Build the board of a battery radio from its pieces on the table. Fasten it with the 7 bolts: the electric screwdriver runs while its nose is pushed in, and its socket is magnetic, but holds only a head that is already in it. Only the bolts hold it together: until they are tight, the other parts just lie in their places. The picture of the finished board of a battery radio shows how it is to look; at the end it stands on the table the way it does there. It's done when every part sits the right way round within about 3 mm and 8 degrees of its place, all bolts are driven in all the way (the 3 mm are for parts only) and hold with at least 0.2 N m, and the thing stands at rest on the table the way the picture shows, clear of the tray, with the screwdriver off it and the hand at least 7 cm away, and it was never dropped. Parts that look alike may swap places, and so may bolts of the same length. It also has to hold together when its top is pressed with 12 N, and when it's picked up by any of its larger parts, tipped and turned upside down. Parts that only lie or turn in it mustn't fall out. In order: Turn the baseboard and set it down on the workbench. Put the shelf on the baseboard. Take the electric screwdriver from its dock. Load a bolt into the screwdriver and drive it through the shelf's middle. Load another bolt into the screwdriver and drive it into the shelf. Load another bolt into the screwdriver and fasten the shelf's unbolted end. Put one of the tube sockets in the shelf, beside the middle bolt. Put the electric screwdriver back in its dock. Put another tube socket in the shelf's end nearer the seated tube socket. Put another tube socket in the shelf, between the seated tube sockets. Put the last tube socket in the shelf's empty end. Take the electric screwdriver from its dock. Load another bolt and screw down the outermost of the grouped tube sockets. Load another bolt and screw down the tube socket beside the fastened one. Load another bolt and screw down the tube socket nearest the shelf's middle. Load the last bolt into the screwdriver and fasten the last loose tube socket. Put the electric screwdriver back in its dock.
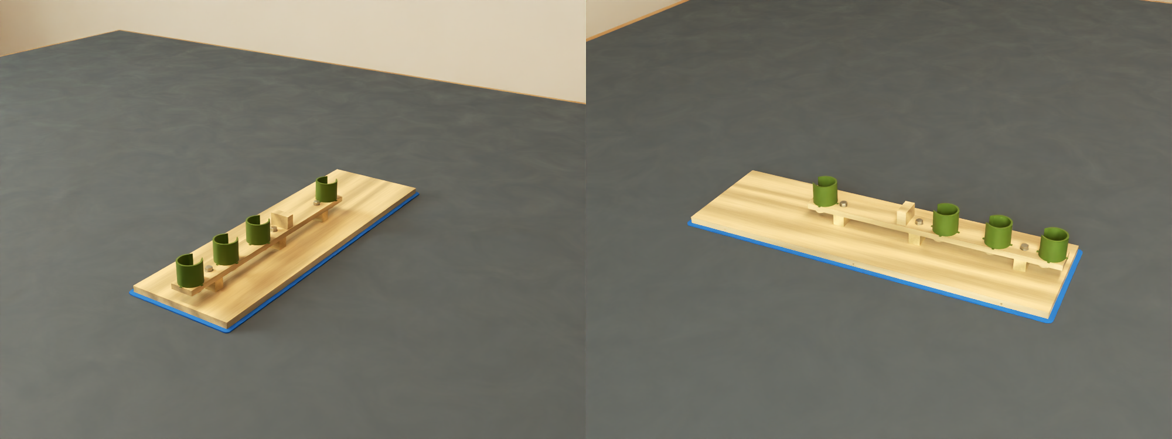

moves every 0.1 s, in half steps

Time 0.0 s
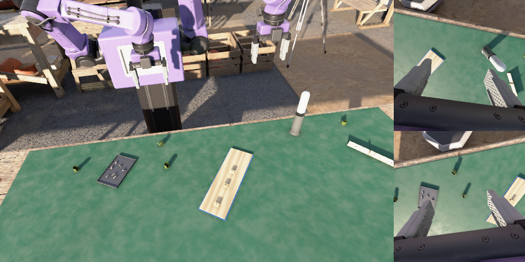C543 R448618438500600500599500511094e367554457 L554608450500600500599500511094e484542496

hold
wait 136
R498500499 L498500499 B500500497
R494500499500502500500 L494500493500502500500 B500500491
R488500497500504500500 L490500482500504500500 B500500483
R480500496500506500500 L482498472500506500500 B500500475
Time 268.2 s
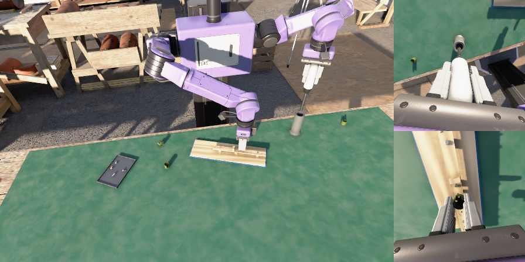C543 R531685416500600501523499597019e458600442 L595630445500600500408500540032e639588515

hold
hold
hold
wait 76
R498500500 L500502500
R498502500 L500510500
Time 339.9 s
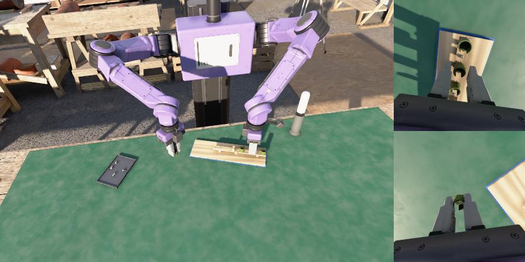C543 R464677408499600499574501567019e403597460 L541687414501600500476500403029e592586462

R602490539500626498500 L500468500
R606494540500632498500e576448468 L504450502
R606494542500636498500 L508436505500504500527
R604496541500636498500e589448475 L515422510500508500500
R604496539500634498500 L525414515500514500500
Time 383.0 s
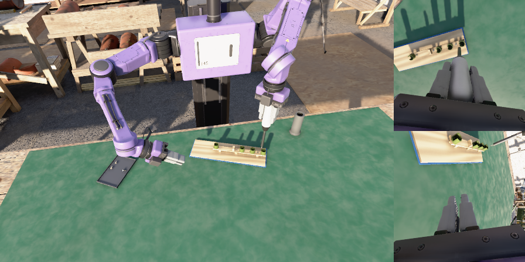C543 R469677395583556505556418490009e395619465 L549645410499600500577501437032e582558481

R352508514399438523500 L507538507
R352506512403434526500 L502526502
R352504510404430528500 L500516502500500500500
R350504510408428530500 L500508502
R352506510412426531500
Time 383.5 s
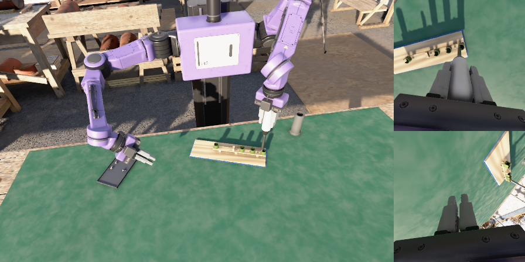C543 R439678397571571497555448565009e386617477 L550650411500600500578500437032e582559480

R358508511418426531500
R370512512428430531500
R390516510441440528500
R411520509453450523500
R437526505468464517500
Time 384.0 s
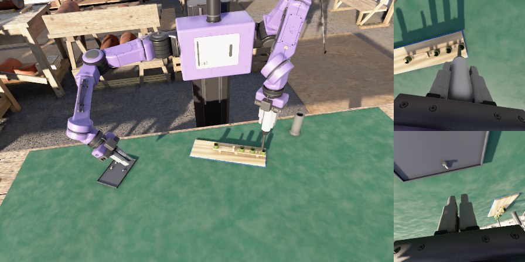C543 R416681399559580491525493597009e382616485 L550650411500600500578500437032e582559480

R459530504479476512500
R478530502489488507500
R490526501
R498520502
R500514502
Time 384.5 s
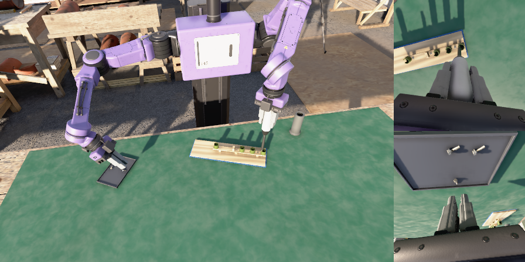C543 R412686399557582490517500598009e382617486 L550650411500600500578500437032e582559480

hold
hold
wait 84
R500500500
R500504500 L502502500
R500510500 L502506500
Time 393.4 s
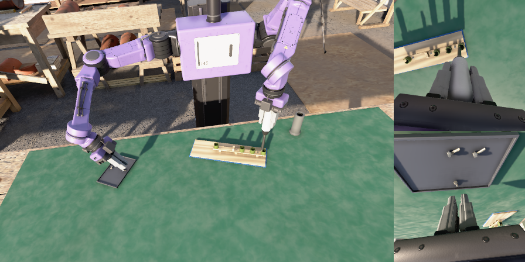C543 R412687399557582490518500598009e382617485 L550650411500600500578500437032e582559480

R500516500 L502512500
R500520500e502512498 L502512500
R500522500 L502512500
R500522502 L500510502
R500518500 L500506502
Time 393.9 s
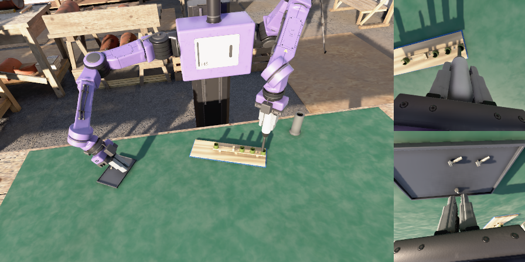C543 R412691399557582490518500598009e382619485 L550653411500600500578500437032e582560479

R500514500 L500504502
R500510500
R500506500
L500498500
hold
hold
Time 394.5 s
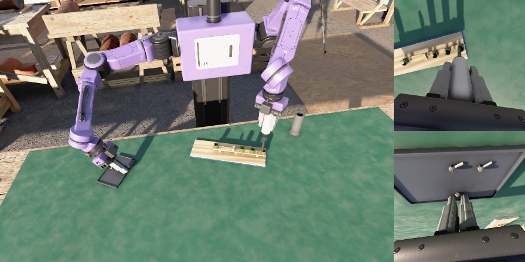C543 R412693399557582490518500598009e383620484 L550653411500600500578500437032e582560479

R500500502500500500503
R500500502500500500503
R500500500500500500495
hold
hold
hold
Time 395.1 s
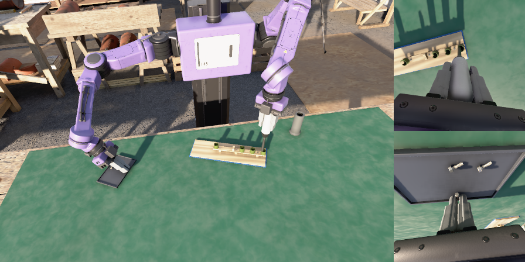C543 R412693399557582490518500598004e383620484 L550653411500600500578500437032e582560479

R500500500500500500495
hold
hold
hold
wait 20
L500500500
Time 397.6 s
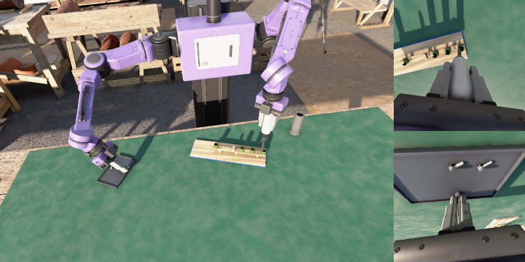C543 R412693399557582490518500598001e383620484 L550653411500600500578500437032e582560479

L500504500
L500506500
L500508500
L500508500
hold
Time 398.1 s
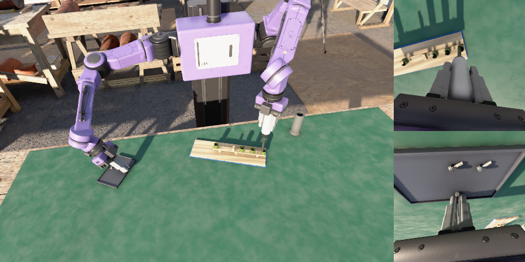C543 R412693399557582489518500598001e383620484 L550654411500600500578500437032e581560479

L500508498
hold
L500508500
L500506502
hold
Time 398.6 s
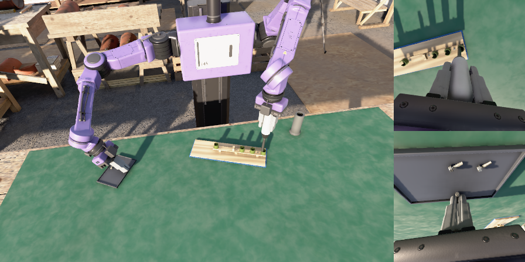C543 R412693399557582489518500598001e383620484 L550654411500600500578500437032e581561478

L498506502
L498508500
L500508498
hold
hold
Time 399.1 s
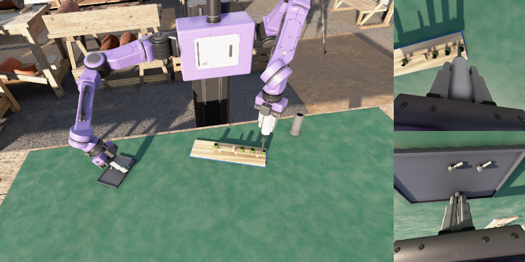C543 R412693399557582489518500598001e383620484 L550654411500600500578500437032e581561478

L502508502
L500508502
hold
hold
L500508498
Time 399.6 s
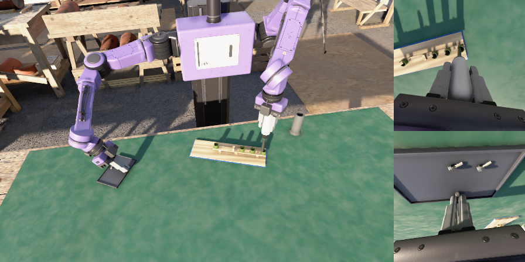C543 R412693399557582489518500598001e383620484 L550655411500600500578500438032e581560478

hold
hold
hold
L500508500
hold
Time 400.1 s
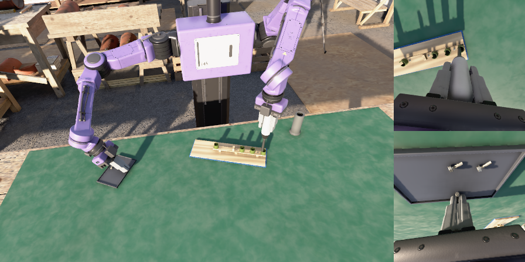C543 R412693399557582489518500598001e383620484 L550655411500600500578500438032e581561478

hold
L500508498
hold
hold
L500508500
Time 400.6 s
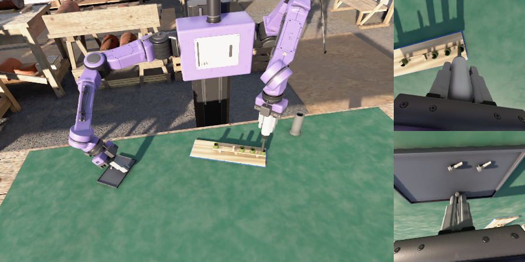C543 R412693399557582489518500598001e383620484 L550655410500600501578500438032e581561478

hold
L500508500
L500508500
hold
hold
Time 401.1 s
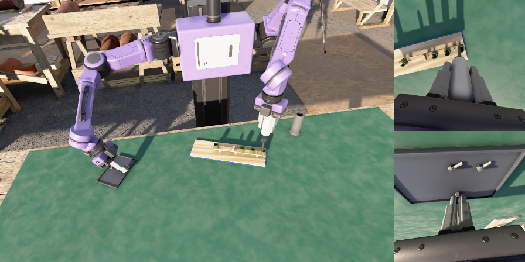C543 R412693399557582490518500598001e383620484 L550655411500600500578500438032e581561478

L500508500
hold
L500510500
hold
hold
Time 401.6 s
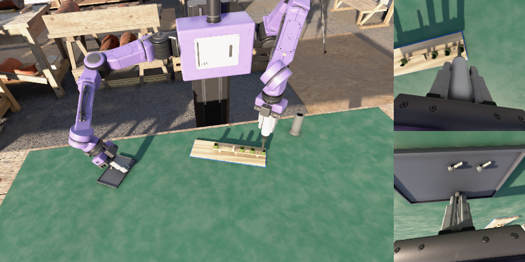C543 R412693399557582490518500598001e383620484 L550656411500600500578500438032e581561478

hold
hold
hold
L500510500
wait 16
L500508500
R496500500 L500504500
R490498499 L502502498502500504500
R482498500 L508498497501500506500
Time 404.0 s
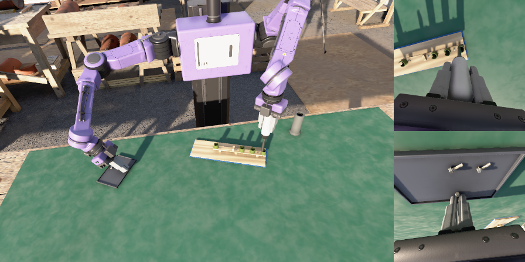C543 R411693400557582490518500598001e383620484 L550655411500600501578500438032e581561478

R478498502 L519498496504500515500
R480500502 L531500493505500527500
R484500502 L543504491508500535500
L549508489510500541500e603546493
R496500502500500500514 L549510489510500541500
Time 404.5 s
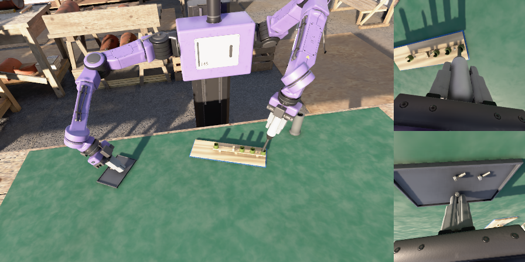C543 R408692400557582490518500598001e382619484 L557655409480598506576519438032e594565477

R500502502500500500508 L549514489510500541500
L543508491508500537500
L537498492507500529500
R500500500 L529480495504500519500
L521462496501500510500
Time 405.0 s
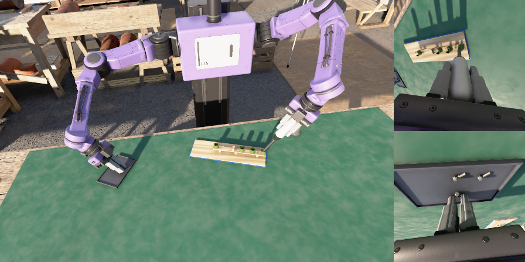C543 R408693400557582490518500598009e382619484 L564656407461591510570537439032e608575477

L512454497
L508456497
R500500500500500502500 L506466497
R500500500501500508500 L506476499
R500502502502500518500 L504484500
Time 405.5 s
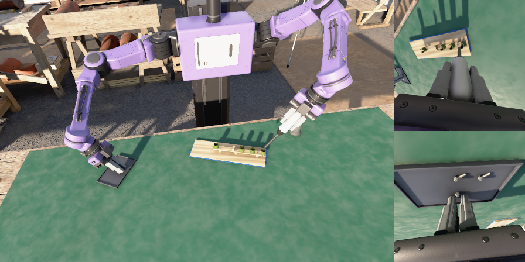C543 R408693400555583490518500598009e382619484 L566648406459590510570539439032e609573479

R500504502505500531500
R500504502508500541500
R500506500509500549500
R500506500509500551500 L500498500
R498508500509500551500
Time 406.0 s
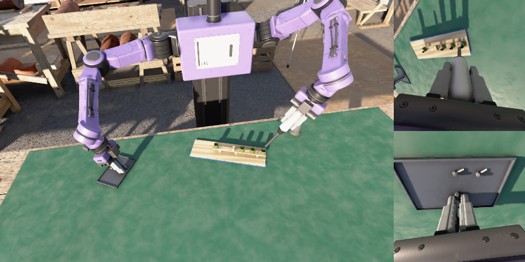C543 R408694400529596495517500598009e383617483 L567648407459591510570539439032e609573479

R498508500507500545500e511500477
R498506500506500535500
R498504500504500523500
hold
hold
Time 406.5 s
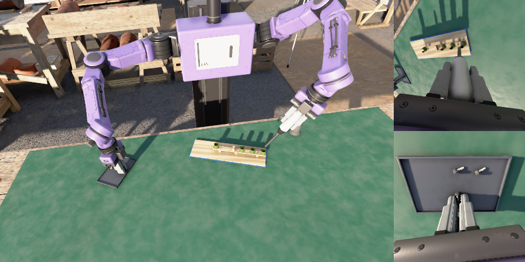C543 R407694400509600498518500598009e384617480 L567647406459591510570539439032e609574479

hold
R500502502500500500503
R500502502500500500503
R500502502500500500494
hold
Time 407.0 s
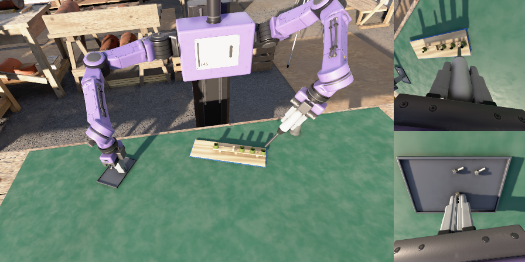C543 R407694400509600498518501598002e384617480 L567648407459591510570539439032e609574479

hold
hold
R500502500500500500495
hold
hold
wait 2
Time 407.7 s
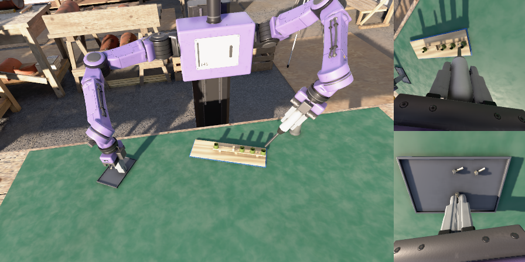C543 R407694400508600498518501598001e384617480 L567648407459591510570539439032e609574479

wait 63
R500500500 L496496498500502500500
R500496500 L490494497496510498500
R500486500 L479488494488522497500
R500474502 L463478490481540492500
R504460502502502498500 L443466484471560489500
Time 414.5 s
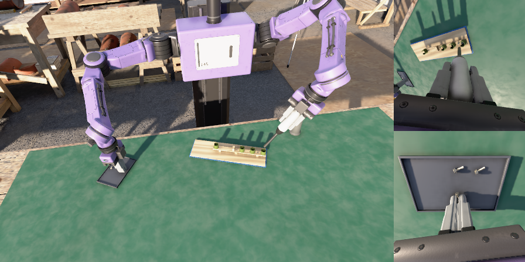C543 R407693400509600498518501598001e384616480 L564646406461592510564534431032e607573478

R512450501502508496500 L422454478465582484500
R528448499505518490500 L404448472460600482500
R551454497508532485500 L395442467460614478500
R577464496513548477500 L391440464464620476500
R605476495519566472500 L391440466469622475500
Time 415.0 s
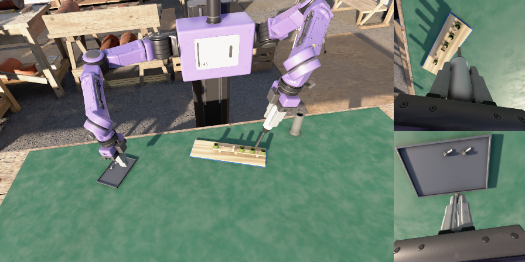C543 R414684400515599500532496595001e384614480 L547637400480598506508508401032e593571472

R627486494526578467500 L397446467475616475500
R642492493534586463500e525500458 L408456472480604478500
R650494494540590462500 L424472478488586481500
R652492492546590461500 L443492484492564485500
R654492492552590463500 L463508490495542489500
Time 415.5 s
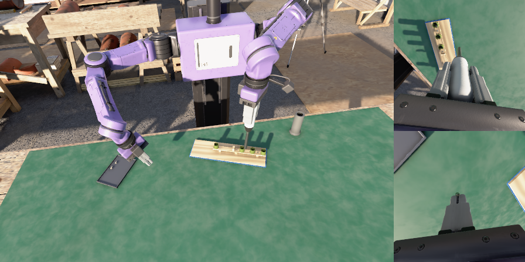C543 R441682399539592506573465559001e389614472 L529629395498600501443500418032e574575466

R652492490556586464500e537508452 L481520494
R652492490562584466500 L494522497498510498500
R652494490566580467500 L498520500
R652492490570578467500 L500512500
R652492490574574468500e554520449
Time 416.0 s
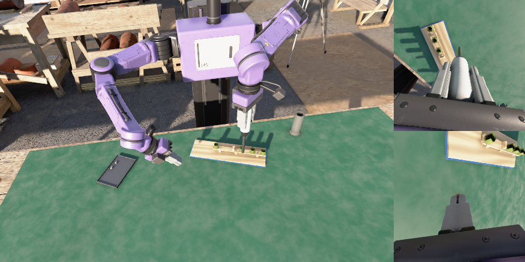C543 R471680397564576512577437492001e398615461 L527633394500600500435500424032e572577464

R650492490578570470500 Le506500497
R650492492584564471500e564532450
R650492492586560471500 Le506496497
R650492492590554471500e575542456 L502500502
R644488491589550473500
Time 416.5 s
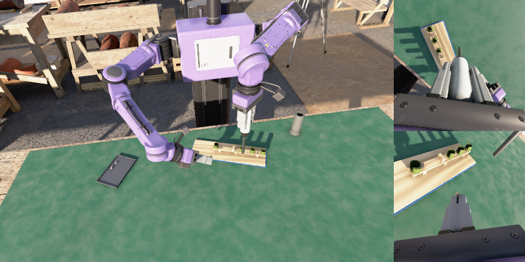C543 R498679395581556516551445434001e411620451 L527633394501600500434500424032e573578464

R634490492587542475500
R619492493581534478500
R601492495568526481500
R579494496554520486500
R555496498537514490500
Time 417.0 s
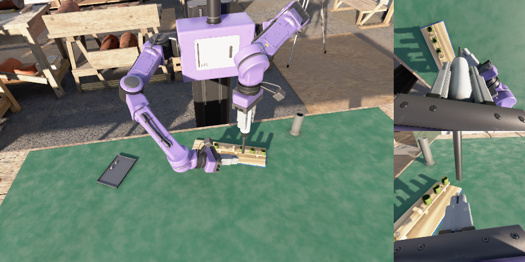C543 R522677393593532519525486404001e426627445 L527634394500600500435500424032e573578464

R534498498523508494500
R518498500512504497500
hold
hold
R500500502
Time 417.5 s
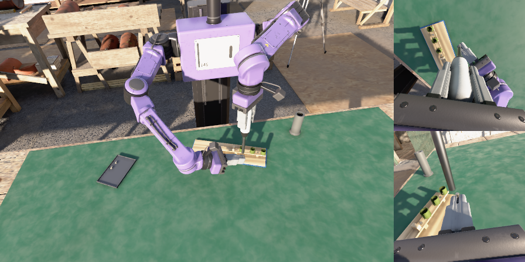C543 R528676393595526519519500402001e430629444 L527633394500600500435500424032e573578464

hold
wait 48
L500500500
L502502500
L504506496
L507510495
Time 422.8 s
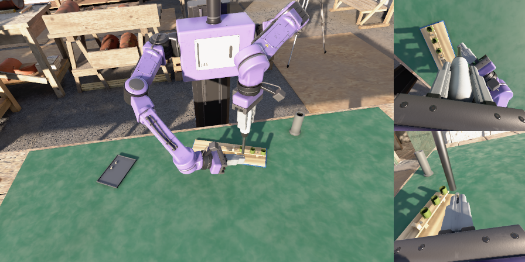C543 R528676393595526519519499402001e429629444 L527634394500600500435500424032e573578464

L507514495
R500498500 L504514496
L502512500
L500508502
L498504502
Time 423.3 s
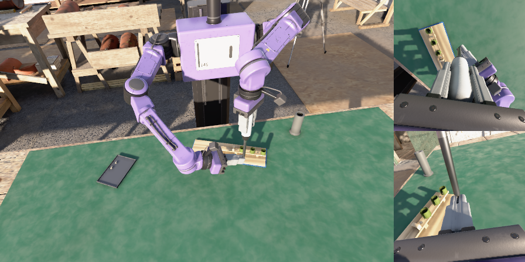C543 R528676393595527519519499402001e429629444 L528637393500600500435500424032e573579463

hold
L498500498
L500500496
R500498502500500498500 L504500498
L506500503
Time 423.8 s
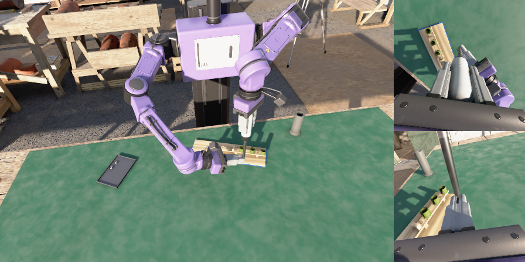C543 R528676393595527518519499402001e430629444 L528637393501600500435501424032e573579463

R500498502 L503500506
L499500506
L498498502
hold
hold
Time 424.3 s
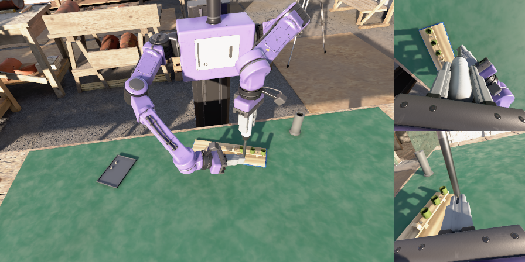C543 R528676393595526519519499402001e429629444 L528637393501600500435500424032e574579463

R500498500
hold
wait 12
L500500500500504500500
L500500500500530500500
L500500500500562500500
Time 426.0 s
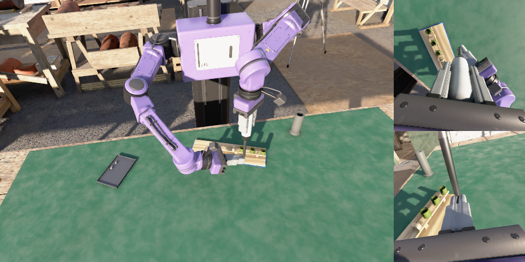C543 R528676393595526519519499402001e429629444 L528637393501600500432500426032e573579463

L502500502500586500500
L502500502500598500500
L502500502500600500500
L500500502500600500500
L500500502500600500500
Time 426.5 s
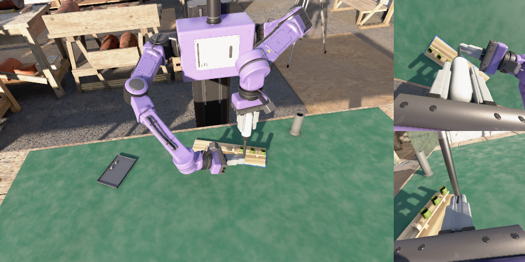C543 R528676393595526519519499402001e430629444 L528637393500600500402500481032e576582462

L498500502500600500500
L498498502500602500500e515526488
Re500506502 L500498502500602500500
L500498502500602500500
L500498500502596500500
